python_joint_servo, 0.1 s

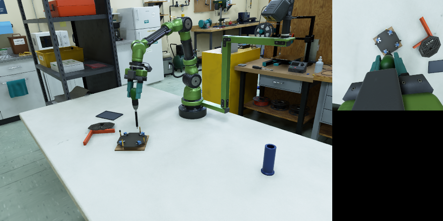R joints 14 4 18 106 -15 63 -39, 413 34 236, 28 7 -96, 41 -91 5, 36. Camera 946 965 590, -56 -73 -38, -77 63 -6
arm.servo_j([0.250, 0.078, 0.317, 1.842, -0.260, 1.097, -0.686])
arm.gripper.move(0.036)

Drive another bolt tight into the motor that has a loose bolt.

arm.servo_j([0.206, 0.068, 0.348, 1.868, -0.275, 1.087, -0.643])
arm.gripper.move(0.000)
